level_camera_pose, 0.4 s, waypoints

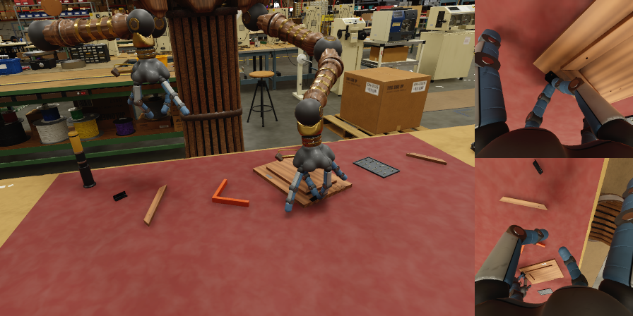R -300 293 991, 0 100 0, 58 0 81, 38, tips 0 -29 179, 146 0 158, -1 29 179, -146 0 158. L 239 553 818, 14 99 -8, -52 14 84, 0, tips 0 7 179, 127 0 172, 0 -9 179, -131 0 170. Base. Camera 589, -2 44 90, 100 5 0
R425573498500600500558500581038t500500500i500500500m500500500r500500500 L560638454514599492448514584000t500500500i500500500m500500500r500500500 B500500500

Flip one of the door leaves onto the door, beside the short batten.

Rm500501501 L560639455512599493448512585000t500496497i500500499m500507496r496500497
